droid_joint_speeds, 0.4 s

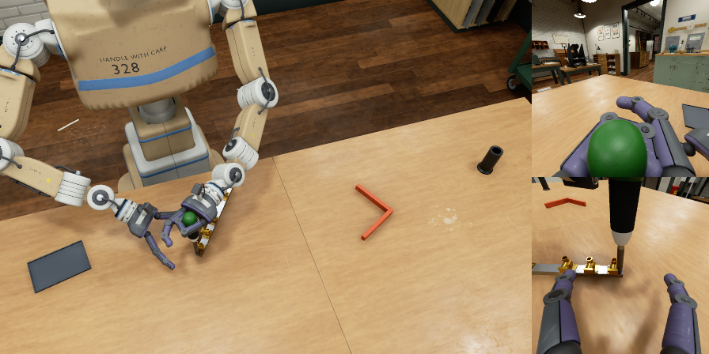R joints 58 36 -81 90 -12 -13 155, 543 -74 52, 59 66 -47, 75 -66 0, 126, tips 0 -75 146, 0 74 146. L joints 55 1 -57 53 -10 10 131, 611 -105 177, 56 -83 -2, -83 -56 0, 0, tips 0 2 139, 0 17 61. Torso joints 431. Base. Camera 1153 -101 1131, -54 24 -81, 39 92 1

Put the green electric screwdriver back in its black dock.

[0.02, 0.07, 0.02, 0.11, -0.04, -0.04, 0.03, 0.00, 0.000, 0.000, 0.000, 0.000, 0.000, 0.000, -0.01, 0.02, -0.02, 0.13, 0.08, -0.16, 0.05, 1.00, 0.000, 0.000, 0.000, 0.000, 0.000, 0.000, 0.000, 0.000, 0.000, 0.000]
